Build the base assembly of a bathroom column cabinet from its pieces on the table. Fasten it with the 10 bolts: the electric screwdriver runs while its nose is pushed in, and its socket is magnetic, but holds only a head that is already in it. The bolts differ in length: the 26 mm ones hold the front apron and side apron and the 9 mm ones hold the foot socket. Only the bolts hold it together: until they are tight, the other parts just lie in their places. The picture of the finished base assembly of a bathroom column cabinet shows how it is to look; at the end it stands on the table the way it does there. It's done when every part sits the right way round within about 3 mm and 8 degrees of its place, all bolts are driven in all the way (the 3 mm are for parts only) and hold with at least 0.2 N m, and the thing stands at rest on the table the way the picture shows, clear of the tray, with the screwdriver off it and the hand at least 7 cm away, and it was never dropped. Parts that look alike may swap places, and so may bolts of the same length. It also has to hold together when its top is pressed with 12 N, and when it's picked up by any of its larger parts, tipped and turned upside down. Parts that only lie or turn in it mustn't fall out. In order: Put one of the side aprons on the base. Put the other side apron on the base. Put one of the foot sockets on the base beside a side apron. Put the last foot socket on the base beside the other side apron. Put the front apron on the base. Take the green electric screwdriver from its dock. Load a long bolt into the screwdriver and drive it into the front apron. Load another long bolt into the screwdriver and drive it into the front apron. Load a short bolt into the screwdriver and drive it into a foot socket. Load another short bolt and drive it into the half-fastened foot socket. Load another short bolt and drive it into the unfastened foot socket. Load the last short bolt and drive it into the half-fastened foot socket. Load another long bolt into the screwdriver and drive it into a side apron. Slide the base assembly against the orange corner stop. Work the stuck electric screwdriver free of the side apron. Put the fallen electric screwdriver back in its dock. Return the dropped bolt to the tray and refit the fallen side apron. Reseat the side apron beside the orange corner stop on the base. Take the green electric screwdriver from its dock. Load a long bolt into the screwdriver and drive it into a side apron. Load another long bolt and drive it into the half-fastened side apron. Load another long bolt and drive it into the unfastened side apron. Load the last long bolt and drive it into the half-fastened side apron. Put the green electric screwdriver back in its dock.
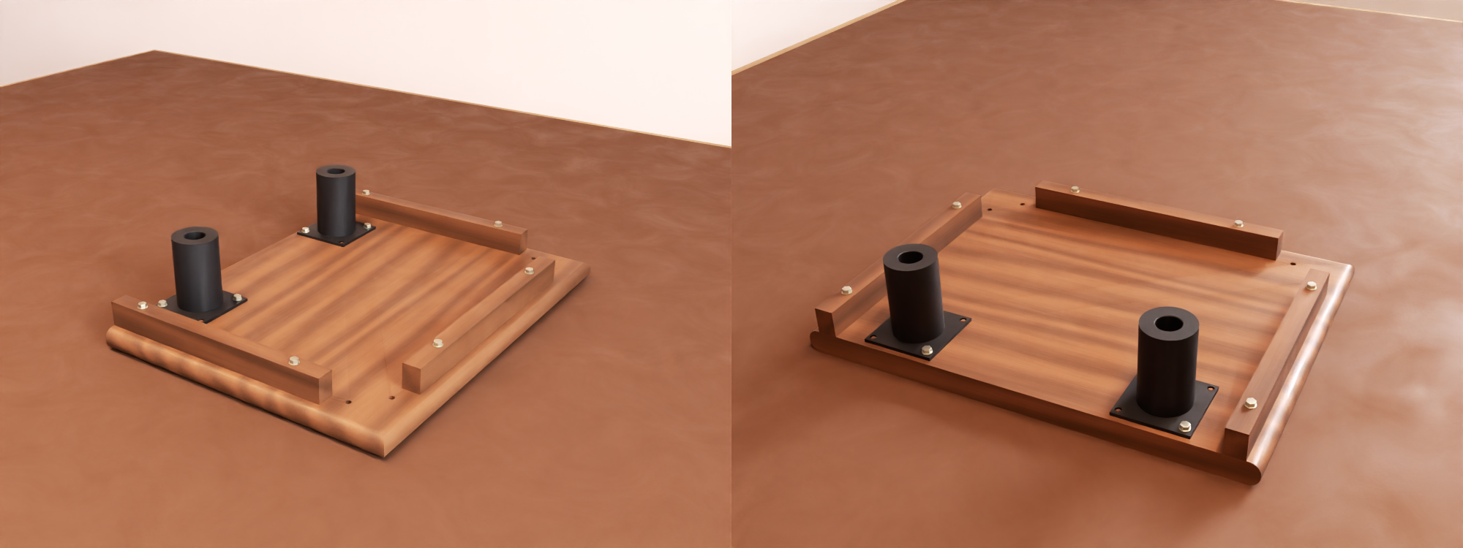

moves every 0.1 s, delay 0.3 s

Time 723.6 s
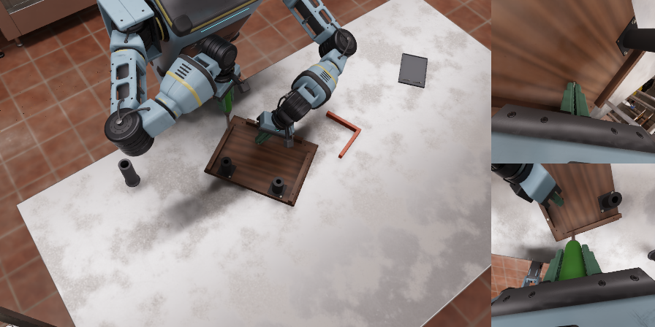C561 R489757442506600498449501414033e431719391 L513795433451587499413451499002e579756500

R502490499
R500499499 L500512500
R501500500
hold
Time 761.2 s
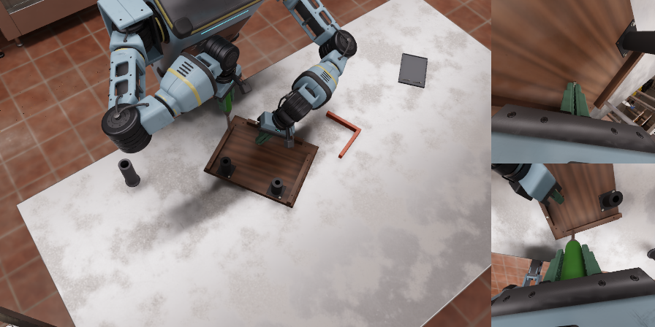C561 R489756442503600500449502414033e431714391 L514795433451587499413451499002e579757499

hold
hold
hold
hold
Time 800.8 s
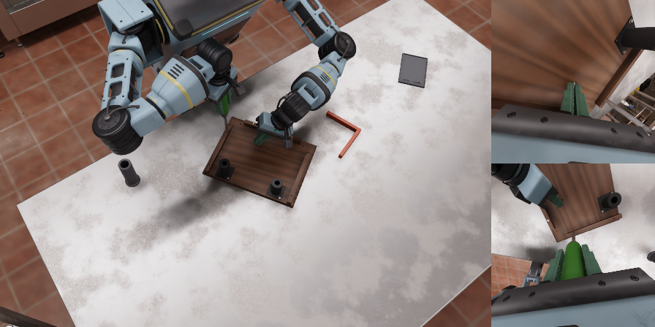C561 R487756439508600499449503414033e425715390 L512795432450586498414450500002e579758499

hold
hold
hold
hold
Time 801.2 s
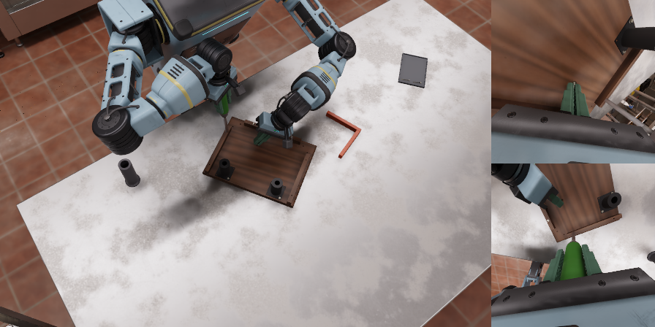C561 R487756439508600499449503414033e425715390 L512795432450586497414450500002e579758499

hold
hold
hold
hold
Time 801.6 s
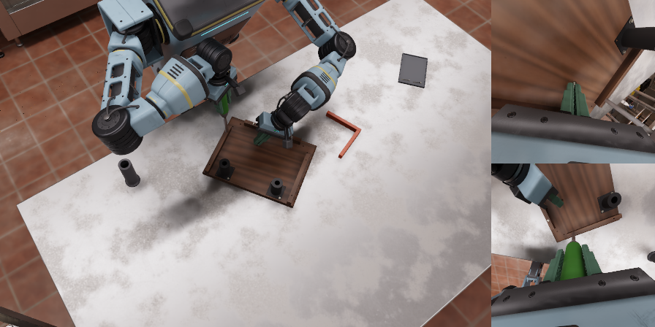C561 R487756439508600499449504414033e425715390 L512795432450586498414450500002e579758499

hold
hold
hold
hold
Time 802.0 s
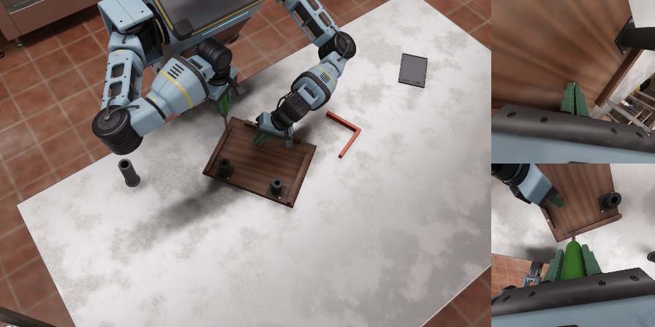C561 R487756439508600499449503414033e425715390 L512795432450586498414450500002e579758499

hold
hold
hold
hold
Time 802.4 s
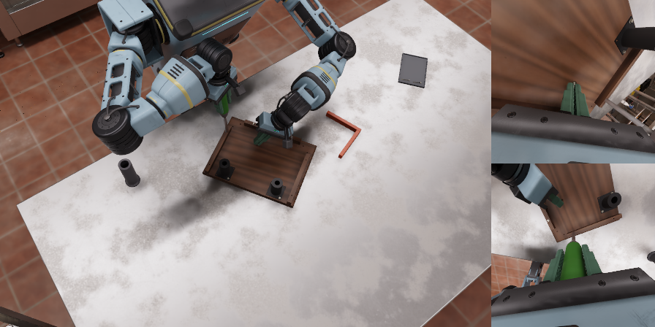C561 R487756439508600499449503414033e425715390 L512795432450586498414450500002e579758499

hold
hold
hold
hold
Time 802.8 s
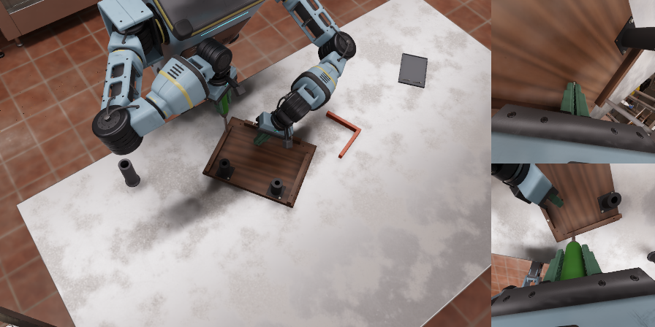C561 R487756439508600499449503414033e425715390 L512795432450586498414450500002e579758499

hold
hold
hold
hold
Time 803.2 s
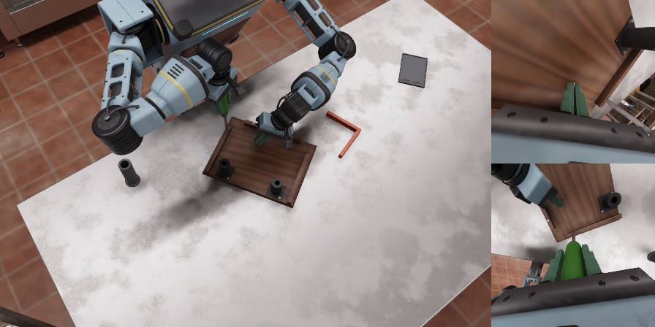C561 R487756439508600499449503414033e425715390 L512795432450586498414450500002e579758499

hold
hold
hold
hold
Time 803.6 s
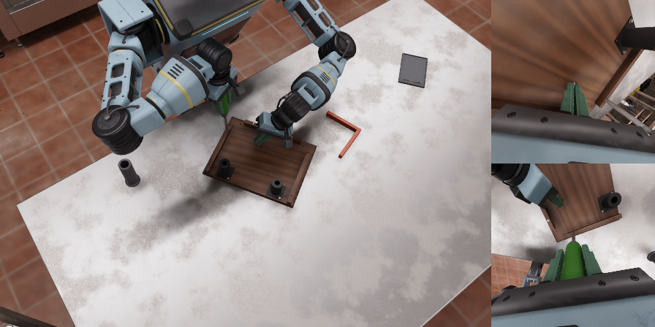C561 R487756439508600499449503414033e425715390 L512795432450586498414450500002e579758499

hold
hold
hold
hold
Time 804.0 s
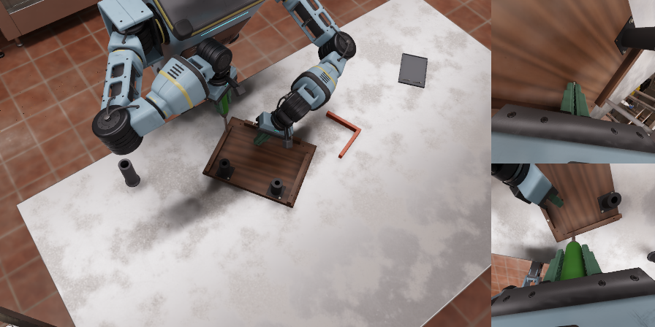C561 R487756439508600499449503414033e425715390 L512795432450586498414450500002e579758499

hold
hold
hold
hold
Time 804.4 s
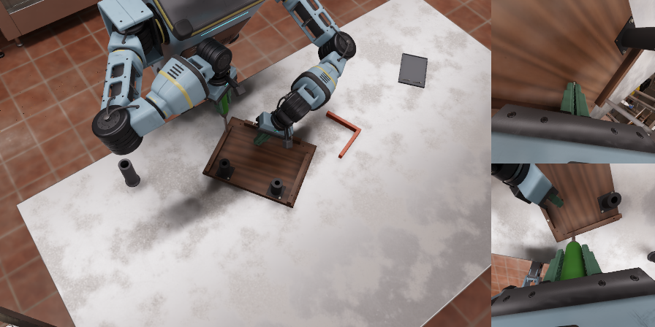C561 R487756439508600499449503414033e425715390 L512795432450586498414450500002e579758499

hold
hold
hold
hold
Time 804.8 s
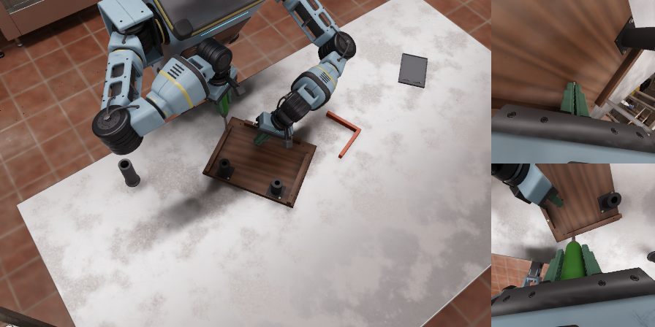C561 R487756439508600499449504414033e425715390 L512795432450586498414450500002e579758499

hold
hold
L505520505
hold
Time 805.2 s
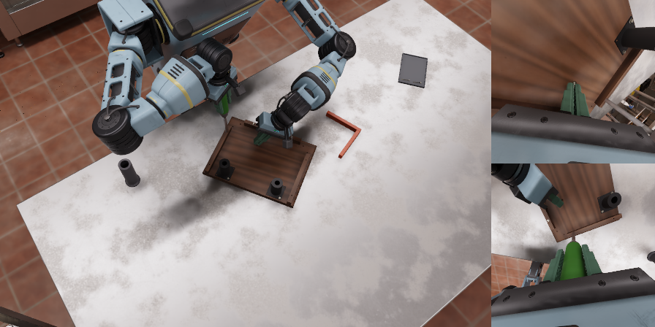C561 R487756439508600499449503414033e425715390 L512795432450586498414450500002e579758499

hold
L505521505
hold
hold
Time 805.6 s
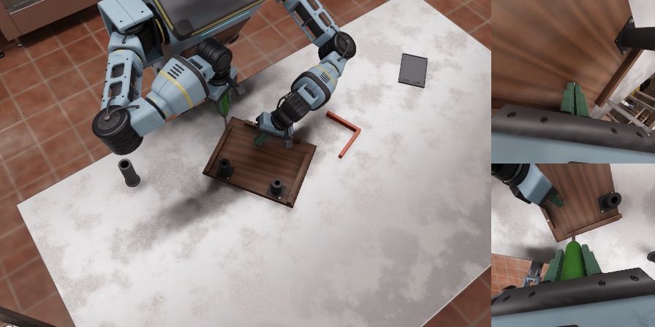C561 R487756439508600499449503414033e425715390 L512795432450586498414450500002e579758499

hold
hold
hold
hold
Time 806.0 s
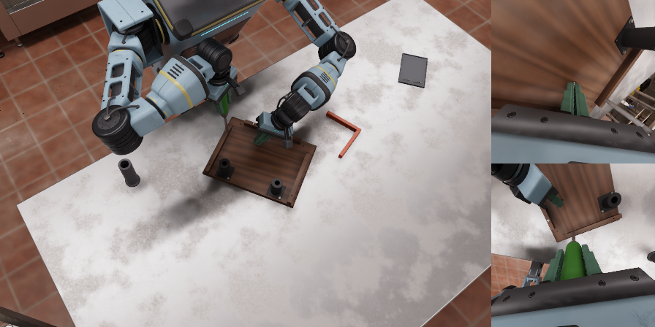C561 R487756439508600499449504414033e425715390 L512795432450586498414450500002e579758499

hold
hold
hold
hold
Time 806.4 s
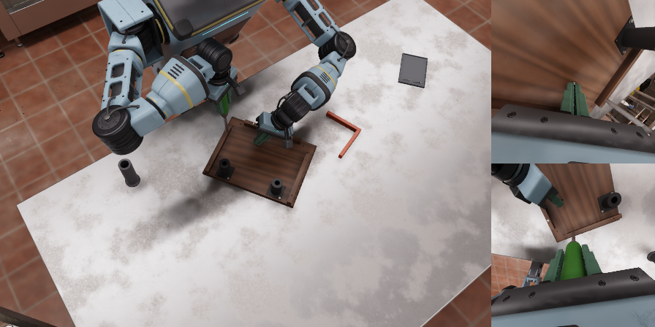C561 R487756439508600499449503414033e425715390 L512795432450586498414450500002e579758499

hold
hold
hold
hold
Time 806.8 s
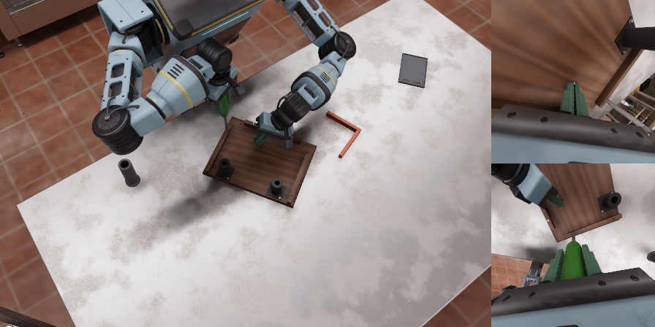C561 R487756439508600499449503414033e425715390 L512795432450586497414450500002e579758499

hold
hold
hold
hold
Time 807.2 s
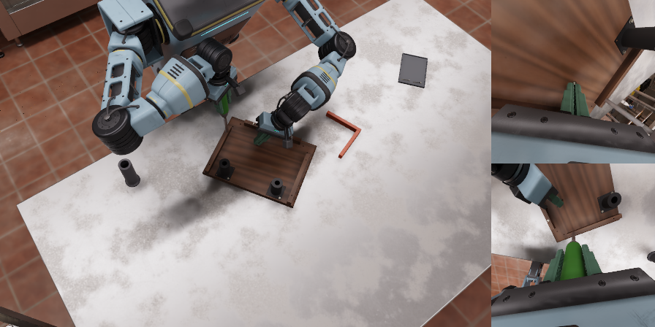C561 R487756439508600499449503414033e425715390 L512795432450586498414450500002e579758499

hold
hold
hold
hold
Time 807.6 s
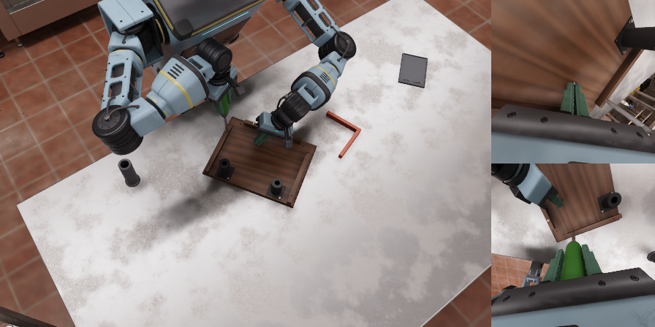C561 R487756439508600499449503414033e425715390 L512795432450586497414450500002e579758499

hold
hold
hold
hold
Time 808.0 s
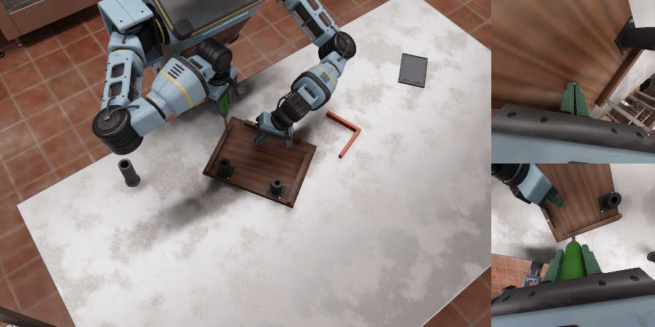C561 R487756439508600499449503414033e425715390 L512795432450586498414450500002e579758499

hold
hold
hold
hold
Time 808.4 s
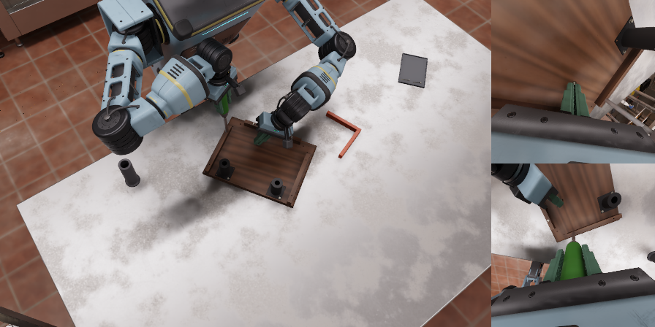C561 R487756439508600499449503414033e425715390 L512795432450586498414450500002e579758499

hold
hold
hold
hold
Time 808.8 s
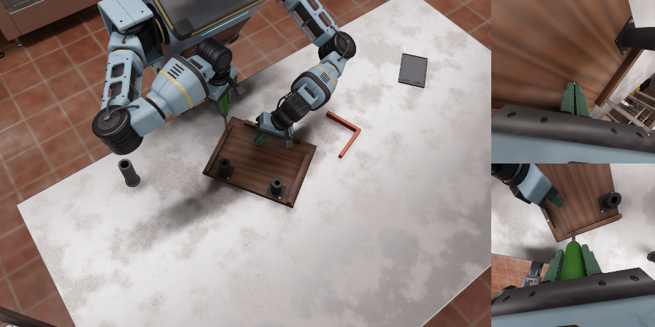C561 R487756439508600499449503414033e425715390 L512795432450586498414450500002e579758499

hold
hold
hold
hold
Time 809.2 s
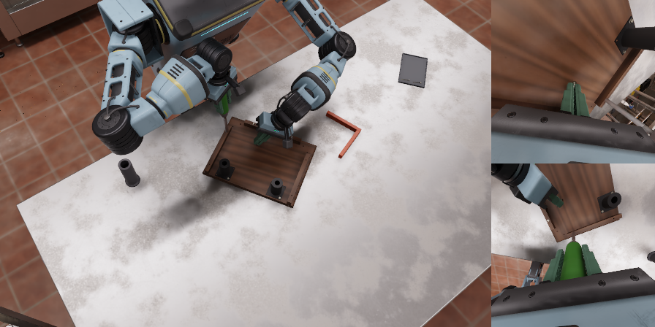C561 R487756439508600499449503414033e425715390 L512795432450586498414450500002e579758499

hold
hold
hold
hold
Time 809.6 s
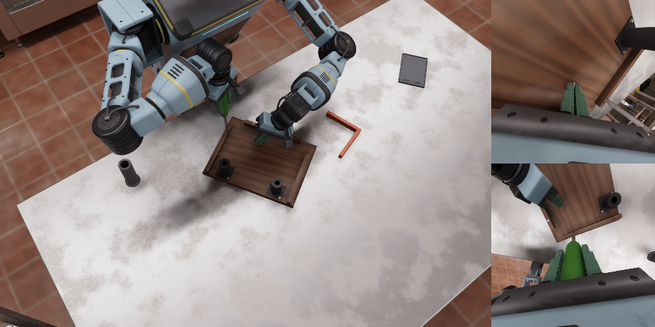C561 R487756439508600499449503414033e425715390 L512795432450586498414450500002e579758499

hold
hold
hold
hold
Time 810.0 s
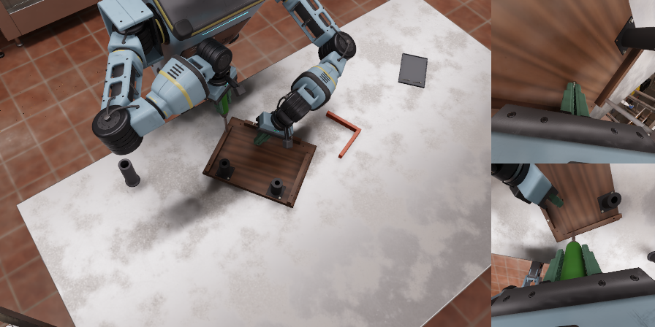C561 R487756439508600499449503414033e425715390 L512795432450586498414450500002e579758499

hold
hold
hold
hold
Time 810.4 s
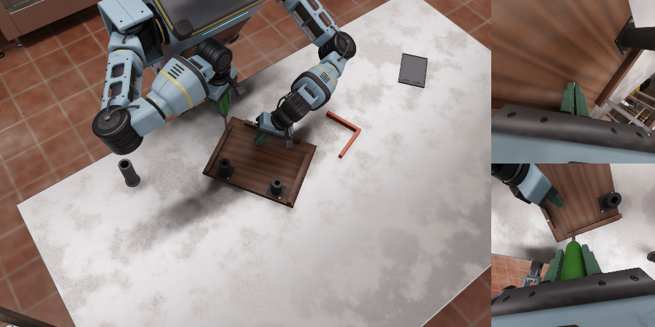C561 R487756439508600499449503414033e425715390 L512795432450586497414450500002e579758499

hold
hold
hold
hold
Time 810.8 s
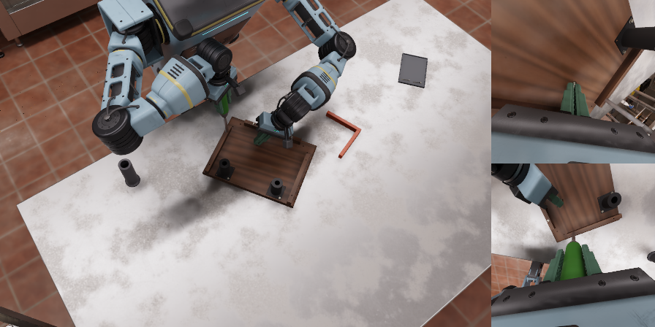C561 R487756439508600499449504414033e425715390 L512795432450586498414450500002e579758499

hold
hold
hold
hold
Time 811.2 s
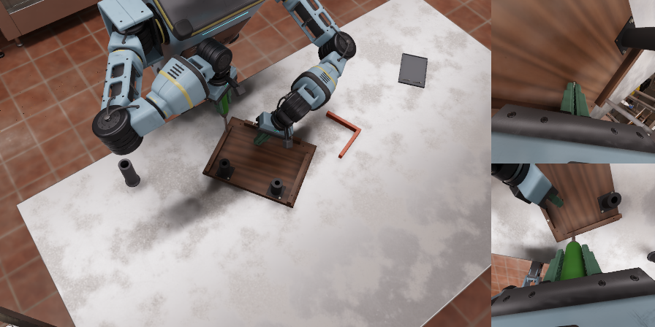C561 R487756439508600499449503414033e425715390 L512795432450586498414450500002e579758499

hold
hold
hold
hold
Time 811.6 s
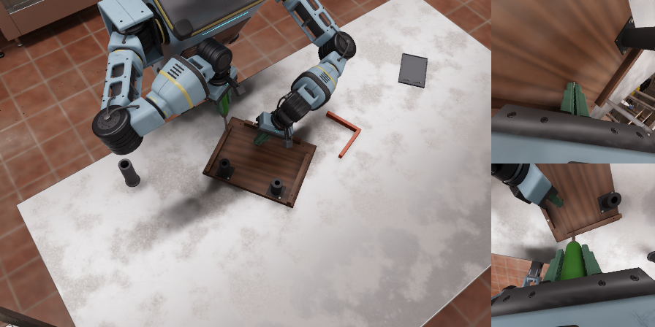C561 R487756439508600499449503414033e425715390 L512795432450586498414450500002e579758499

hold
hold
hold
hold
